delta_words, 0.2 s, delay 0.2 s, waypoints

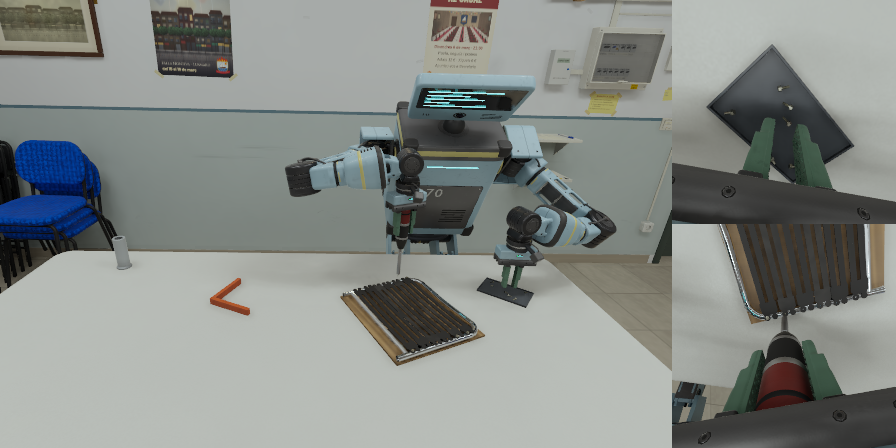R 212 458 1069, 0 100 1, -91 0 -41, 37. L 549 614 1034, 0 100 0, -100 0 3, 20. Base. Camera 654, 1 38 92, 100 -2 0

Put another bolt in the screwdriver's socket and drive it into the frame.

R up 1 close 10 L down 4 near 3 tipaway 0 B500500500
